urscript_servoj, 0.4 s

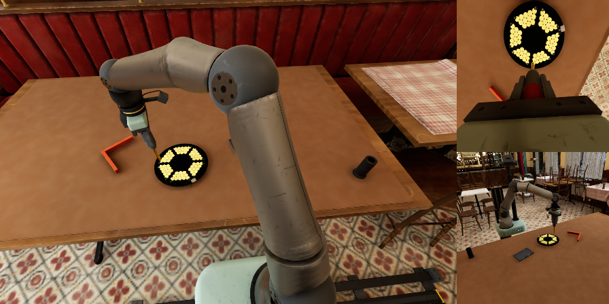R joints -17 35 32 82 -21 70 -51, 496 345 165, 1 -3 -100, -97 -23 0, 30. Torso joints 404. Base. Camera 9 141 651, 63 -7 -77, -12 -99 0
servoj([-0.2912, 0.6086, 0.5616, 1.4369, -0.3617, 1.2134, -0.8956])
rq_move(185)
set_torso([0.404])
set_base([0.000, 0.000, 0.0000])

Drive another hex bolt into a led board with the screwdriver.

servoj([-0.2813, 0.6367, 0.5729, 1.4621, -0.3483, 1.1419, -0.9106])
rq_move(255)
set_base([0.000, 0.000, 0.0001])
